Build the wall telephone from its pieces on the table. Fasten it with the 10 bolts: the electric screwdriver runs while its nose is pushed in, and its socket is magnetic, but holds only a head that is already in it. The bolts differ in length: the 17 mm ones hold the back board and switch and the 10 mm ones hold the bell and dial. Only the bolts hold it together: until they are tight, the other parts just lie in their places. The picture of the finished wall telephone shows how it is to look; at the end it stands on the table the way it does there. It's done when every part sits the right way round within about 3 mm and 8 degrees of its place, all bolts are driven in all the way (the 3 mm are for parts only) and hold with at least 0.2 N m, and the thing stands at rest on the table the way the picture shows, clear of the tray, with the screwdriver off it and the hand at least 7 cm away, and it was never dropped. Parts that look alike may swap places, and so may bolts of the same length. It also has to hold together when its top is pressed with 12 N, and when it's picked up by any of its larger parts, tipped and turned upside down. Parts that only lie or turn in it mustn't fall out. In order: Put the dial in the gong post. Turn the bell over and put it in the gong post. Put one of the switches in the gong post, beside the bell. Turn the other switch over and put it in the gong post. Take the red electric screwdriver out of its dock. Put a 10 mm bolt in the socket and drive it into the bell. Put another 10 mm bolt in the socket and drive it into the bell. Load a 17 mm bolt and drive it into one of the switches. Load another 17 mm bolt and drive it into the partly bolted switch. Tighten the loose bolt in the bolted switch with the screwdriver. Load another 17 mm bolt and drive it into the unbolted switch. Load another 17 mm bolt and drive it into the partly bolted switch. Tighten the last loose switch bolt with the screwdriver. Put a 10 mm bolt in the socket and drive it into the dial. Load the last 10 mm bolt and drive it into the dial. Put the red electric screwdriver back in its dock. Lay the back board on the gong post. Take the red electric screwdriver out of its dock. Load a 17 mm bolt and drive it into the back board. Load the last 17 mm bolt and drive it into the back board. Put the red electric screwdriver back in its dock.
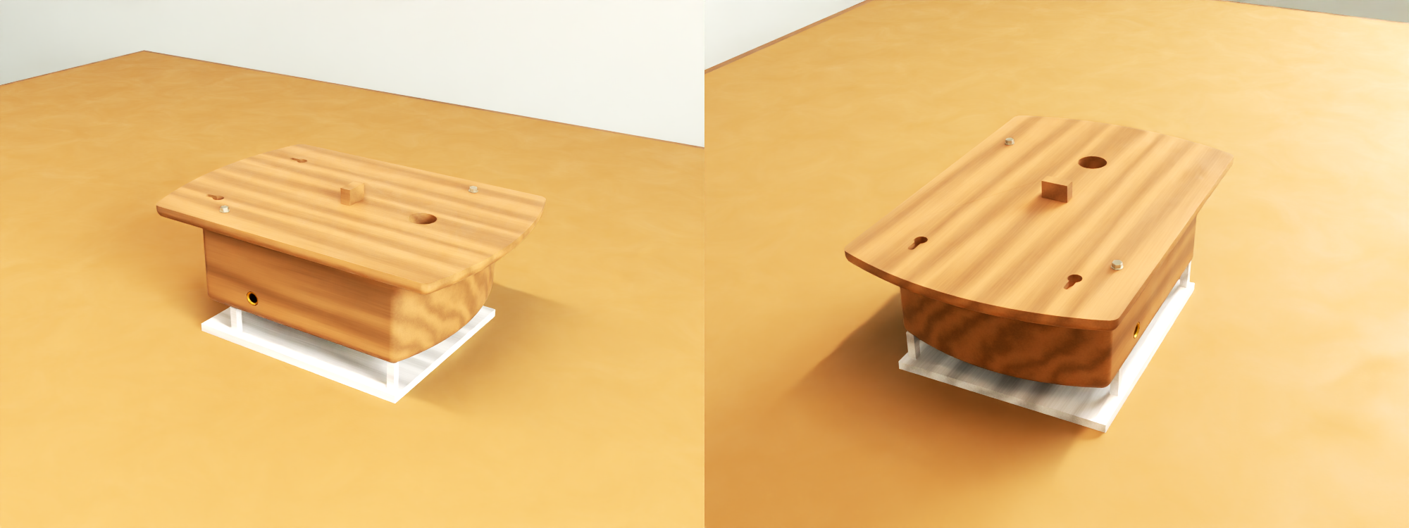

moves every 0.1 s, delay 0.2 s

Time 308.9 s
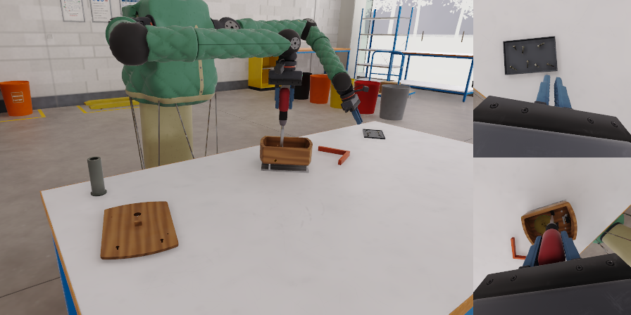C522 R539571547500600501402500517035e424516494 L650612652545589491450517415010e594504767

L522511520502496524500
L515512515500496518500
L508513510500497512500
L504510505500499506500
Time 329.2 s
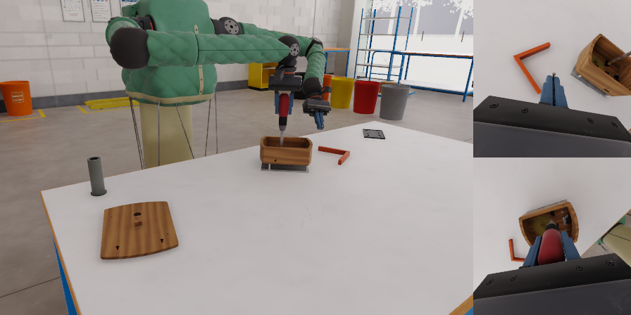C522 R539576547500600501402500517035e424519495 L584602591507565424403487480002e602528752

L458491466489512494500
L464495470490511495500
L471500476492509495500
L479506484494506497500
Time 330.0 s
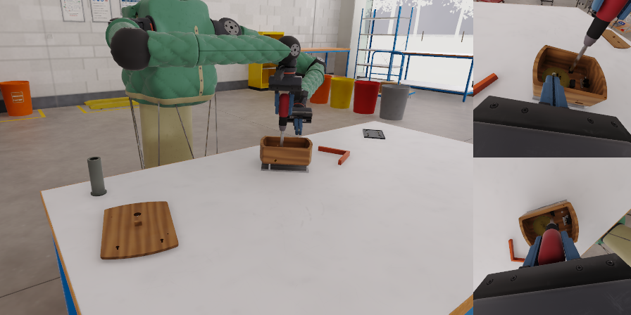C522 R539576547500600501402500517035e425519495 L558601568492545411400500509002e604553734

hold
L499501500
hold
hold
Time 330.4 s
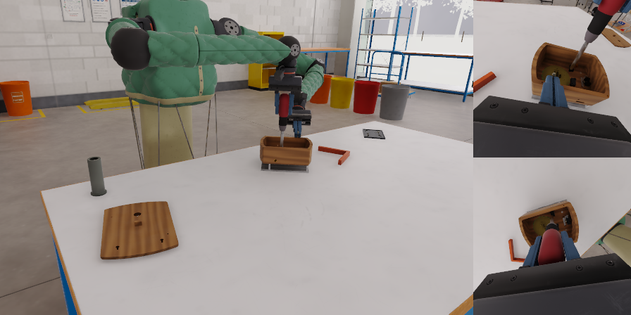C522 R539576547500600500402500517035e425519495 L557603568492545411400500509002e604555734

hold
hold
hold
R499499501 L499501500500500500500
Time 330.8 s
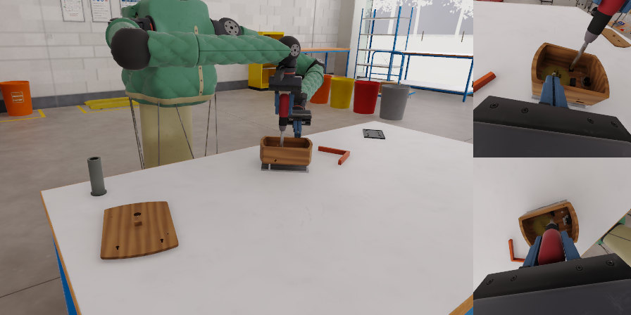C522 R539576547500600500402500517035e425519495 L557603568492545411400500509002e604555734

hold
R498499501
L499501500501500500500
hold
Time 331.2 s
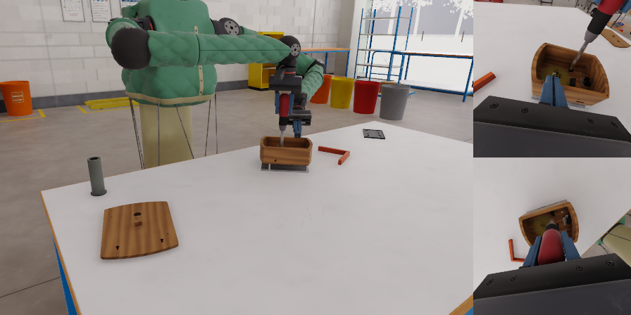C522 R539576547500600500402500517035e425519495 L557603568491544411400500510002e603555734

hold
hold
hold
hold
hold
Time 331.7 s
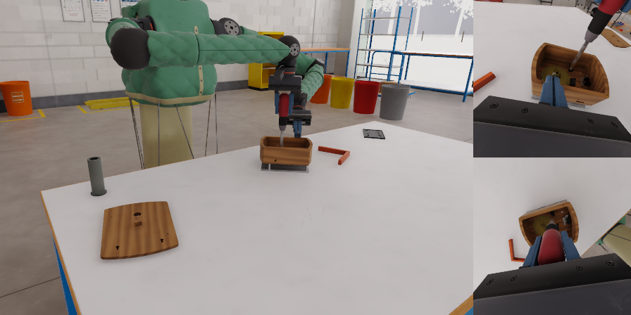C522 R539576547500600500402500517035e425519495 L557603568491545411400500510002e604555734

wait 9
R499497500
R499492500
R499481500
R499470501
R499462501
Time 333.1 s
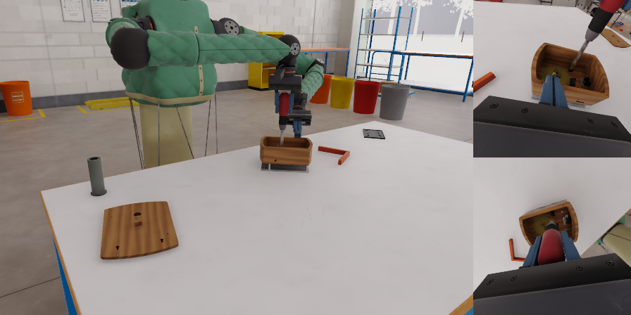C522 R539574547500600501402500517035e425519495 L557603568491545411400500510002e604555734

R499456501
R499454500 L499498501
R499454500 L499494501500501499500
R499454502 L501487503496504497500
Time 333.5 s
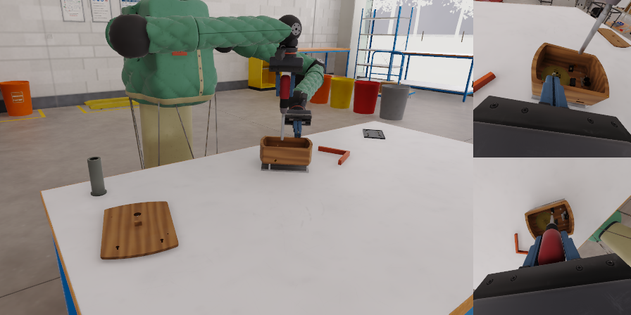C522 R539558548501600501402500517035e425511495 L557603568491545411400500510002e604555734

R500457505 L502481507491508495500
R505466512 L503481511486514492500
R511474521 L505482514482519488500
R518485529 L506484516480521487500
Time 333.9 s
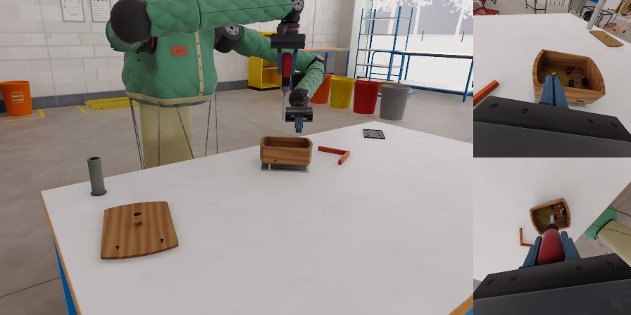C522 R540540549501600501402500517035e426501496 L558597570486538408402507518002e604551737

R523492537 L506485517478521487500
R526498542 L504486516481518489500
R527499544e543497521 L502485513486514492500
R522500538 L500486507492509495500
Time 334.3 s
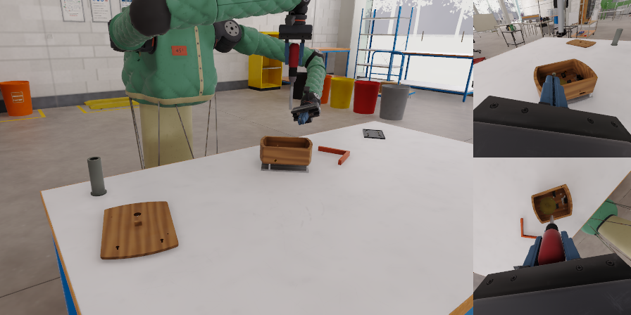C522 R549535563500600501402500517035e438497501 L561591577463515409415535540002e603543745

R518502533 L498489503
R513506524 L498494500499501499500
R508507516
R503506508 L499498500
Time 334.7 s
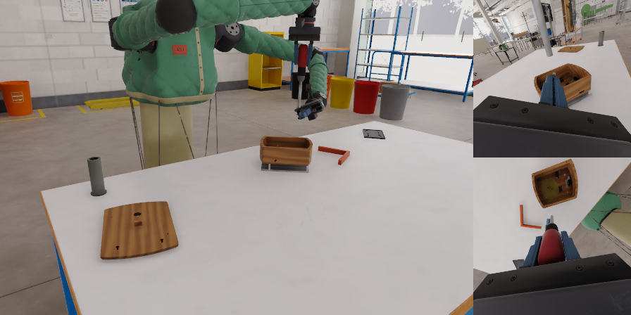C522 R559537579500600501402500517035e453496509 L562586580453509412423544546002e603540747

R500504502
R499501500
hold
hold
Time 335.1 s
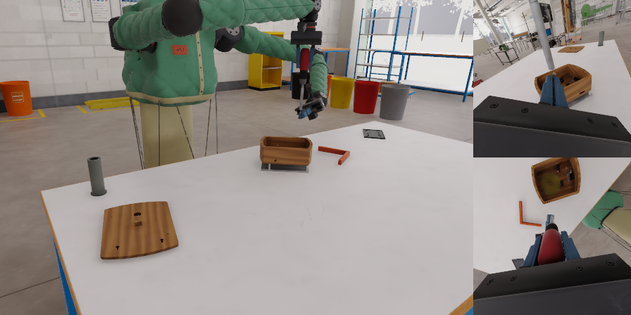C522 R561540582500600501402500517035e457497511 L562586580453509412423545546002e603540747

hold
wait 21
L499497500499500500500
L499496500
L498495500499501500500
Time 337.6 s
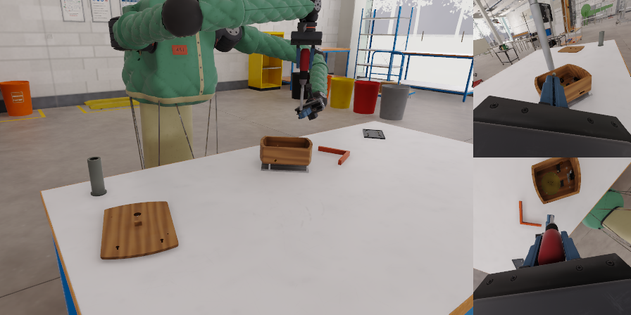C522 R561540582500600501402500517035e457497511 L562586580453509412423545545002e603540747

L498493500498501500500
L499494500
L499495500
L500496499
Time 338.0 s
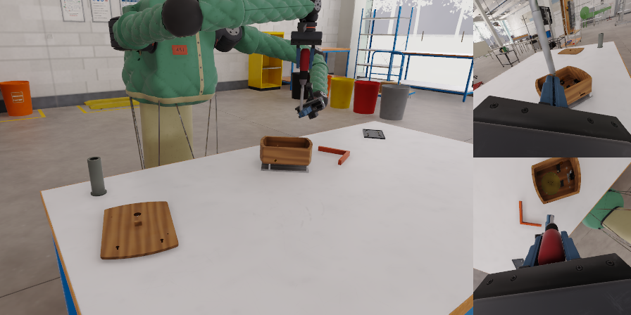C522 R561540582500600501402500517035e457497511 L562584580452507412423546545002e603540747

hold
L500498500502500504500
L499498501505500508500
L498498502508500513500
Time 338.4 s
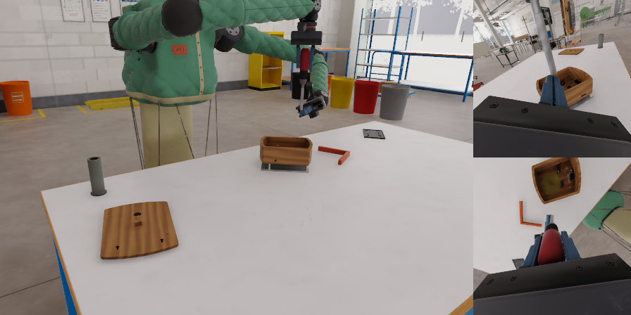C522 R561540582501600500402501517035e457497511 L562584579452507412423545545002e603540746

L496498502510500516500
L496498502510500517500
R498499501500498500500 L496498502510500516500
R498499501500488500500 L496498502508500513500
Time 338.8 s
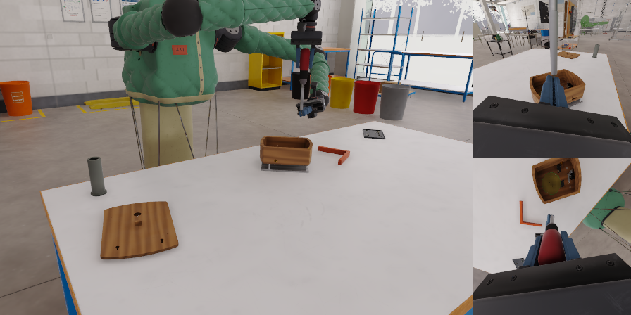C522 R561540582501600501402501517035e457497511 L562584580451508413416522550002e603538746

R498499500500475500500 L496497502505500510500
R498499500500467500500 L497497501503500505500
R498499500500462500500
R498499500500461500500
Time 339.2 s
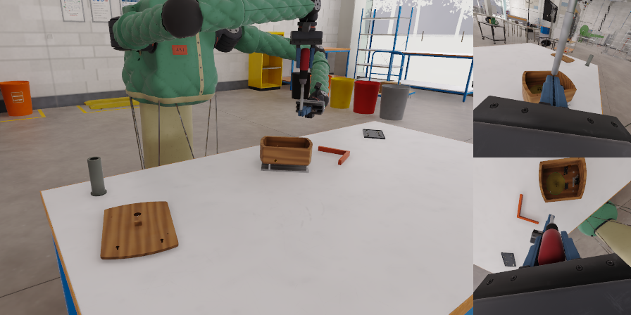C522 R561540582500600501400500492035e457498511 L561584581450508414414501551001e604537745

R498499500500462500500
R498499500500460499500 L499497501499500501500
R498499500500461499500
R498499500500465500500 L498498500
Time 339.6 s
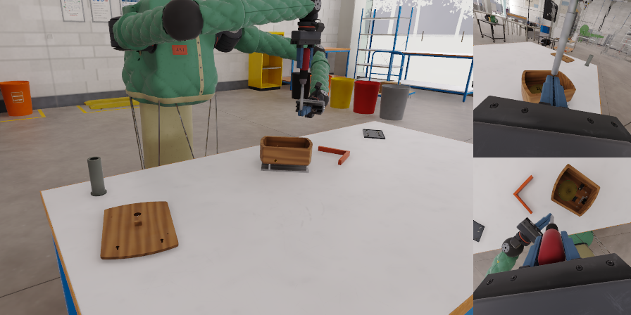C522 R560540581500600501422500437035e457500511 L561584580449508414414500551001e604536745

R498499500499471500500
R498499500500488499500
R498499500500502500500
R499499501500505500500
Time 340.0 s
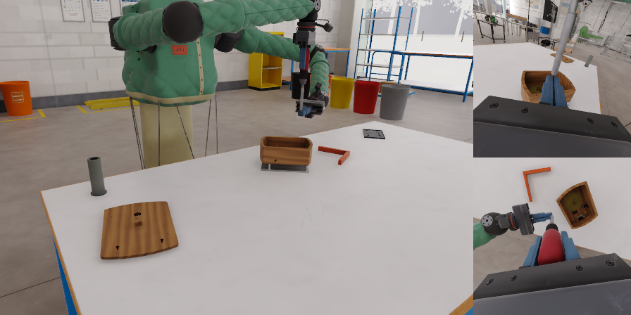C522 R560540580499600501459500409035e457502511 L561584580449508414414500551001e604537745

hold
hold
hold
R498498500
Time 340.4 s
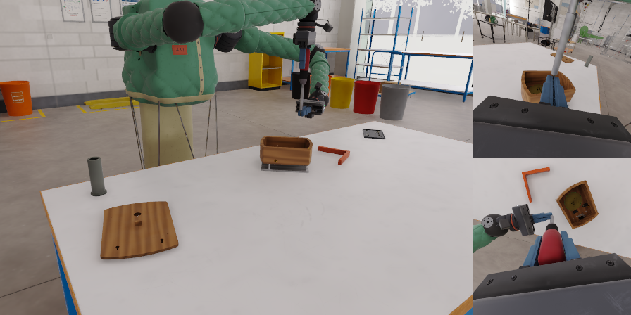C522 R560540580499600501455500411035e457502511 L561584580449508414414500551001e604537745

hold
R498498500500504499500
R498499501500516500500
R499498501500527500500
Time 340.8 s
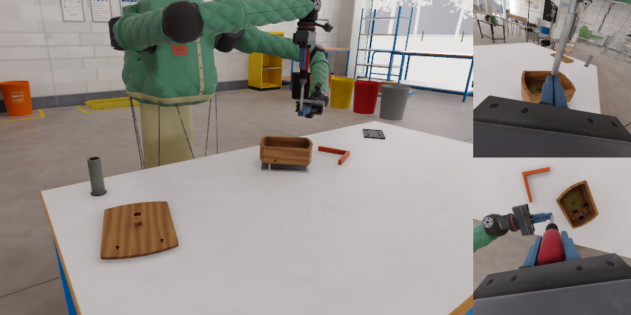C522 R560540580499600501454501411035e457502511 L561584580449508414414500551001e604537745

R499498501499534500500
R499498501500537499500
R499498500500539499500
R499497500500539500500
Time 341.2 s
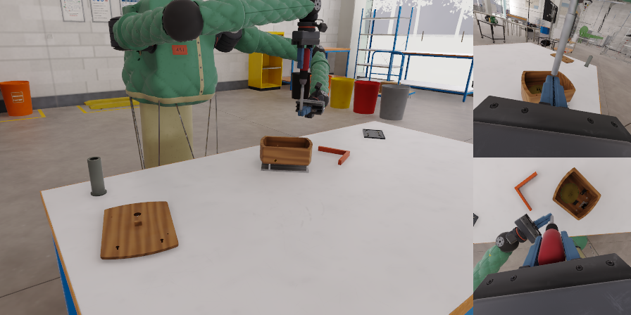C522 R560540581500600501421500438035e457501511 L561584580449508414414500551001e604537745

R499497500499538500500
R499497501499537499500
R499497501499535499500
R498497500499526499500
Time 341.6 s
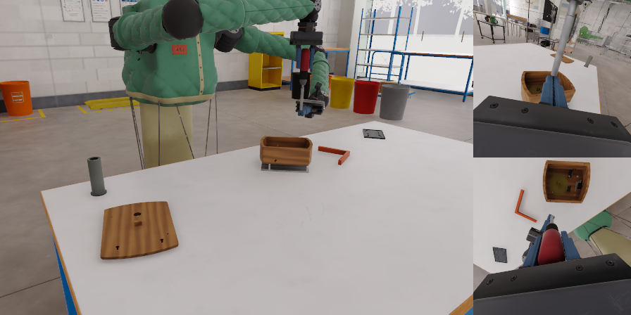C522 R561540582500600501400500492035e457499511 L561583580449507414414500551002e604537745

R498497500500508500500
R498497500500496500500
R498497500499495500500
hold
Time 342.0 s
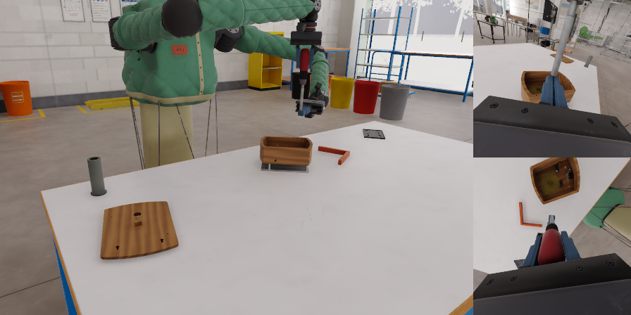C522 R561540582501600501402500520035e457498511 L561583580449507414414500551001e604537745

hold
hold
hold
hold
